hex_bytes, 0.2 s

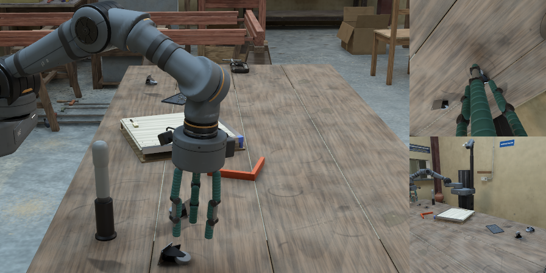R -27 562 1080, -8 100 6, 0 6 -100, 56. Base. Camera 649, 0 33 94, 100 1 0

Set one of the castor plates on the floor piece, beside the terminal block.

81D81B8CA8007FC8078F8800800800
